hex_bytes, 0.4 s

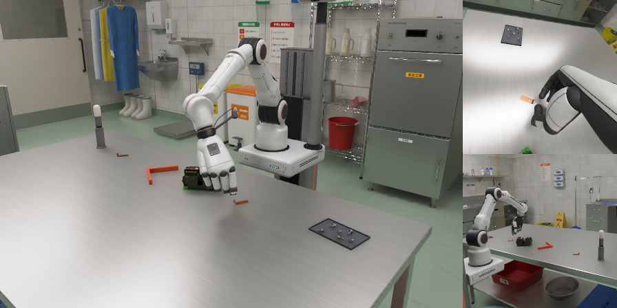R -7 543 1212, 18 94 29, 26 24 -93, 7, tips 24 46 155, 25 87 157, 9 62 105, -14 57 93, -30 55 84. Base. Camera 598, 0 33 95, 100 1 0

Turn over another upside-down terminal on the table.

80F8C38CF5EBA38657F2C800800800800800800800800800800800800800800800800800800
